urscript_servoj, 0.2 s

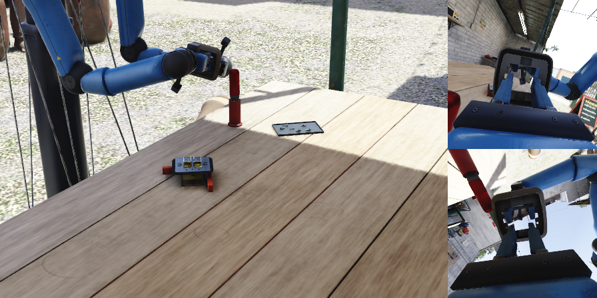R joints -13 13 95 83 -95 -61, 443 95 250, -26 95 -14, -95 -23 21, 27. L joints 21 -8 95 108 -93 101, 430 121 216, 29 -91 30, -95 -23 21, 39. Torso joints 660. Base. Camera 1514 -1451 740, -50 77 -39, 84 53 -2
servoj([-0.2256, 0.2315, 1.6499, 1.4571, -1.6531, -1.0602]) # right
rq_move(183) # right
servoj([0.3615, -0.1335, 1.6614, 1.8790, -1.6304, 1.7644]) # left
rq_move(150) # left
set_torso([0.660])
set_base([0.000, 0.000, 0.0000])

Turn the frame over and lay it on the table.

rq_move(255) # right
rq_move(126) # left
set_base([0.000, 0.000, 0.0002])
